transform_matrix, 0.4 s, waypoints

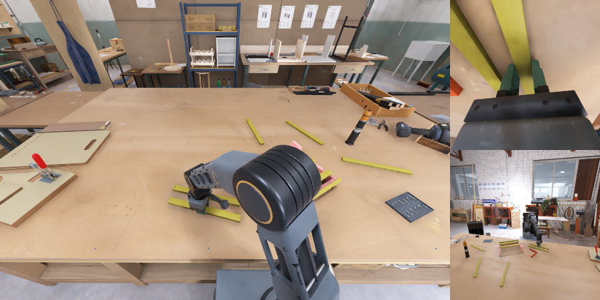R 377 260 781, 0 0 -100, -97 26 0, 26. Base. Camera 25 167 1382, 76 1 -65, 1 -100 0
matrix: -0.261 -0.965 0.002 0.377 -0.965 0.261 0.002 0.260 -0.002 -0.002 -1.000 0.781; gripper: 0.026
base: 0.000 0.000 0.000

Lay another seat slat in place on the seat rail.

matrix: -0.262 -0.965 0.002 0.380 -0.965 0.262 0.002 0.257 -0.003 -0.001 -1.000 0.797; gripper: 0.000
